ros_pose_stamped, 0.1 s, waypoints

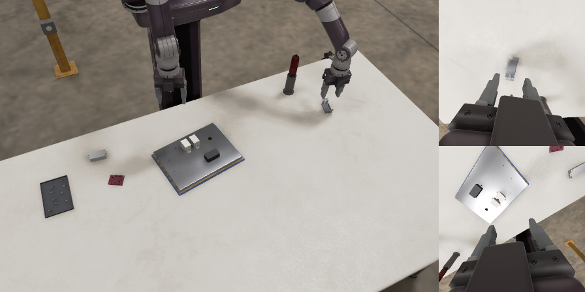R 442 -215 248, 0 0 -100, -44 -90 0, 72. L 521 433 85, -1 0 -100, -28 -96 0, 52. Base. Camera 1346 -468 1193, -55 27 -79, 42 91 2
right_pose: {position: {x: 0.4421, y: -0.2147, z: 0.2476}, orientation: {x: 0.975, y: -0.224, z: 0.000, w: 0.002}}
right_gripper: {position: 0.0717}
left_pose: {position: {x: 0.5212, y: 0.4327, z: 0.0847}, orientation: {x: 0.990, y: -0.140, z: -0.006, w: 0.002}}
left_gripper: {position: 0.0515}
base: {forward: 0.0000, left: 0.0000, turn_left: 0.000}

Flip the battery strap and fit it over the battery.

right_pose: {position: {x: 0.4419, y: -0.2150, z: 0.2473}, orientation: {x: 0.973, y: -0.232, z: 0.000, w: 0.002}}
right_gripper: {position: 0.0701}
left_pose: {position: {x: 0.5233, y: 0.4351, z: 0.0538}, orientation: {x: 0.990, y: -0.143, z: -0.003, w: -0.005}}
left_gripper: {position: 0.0545}
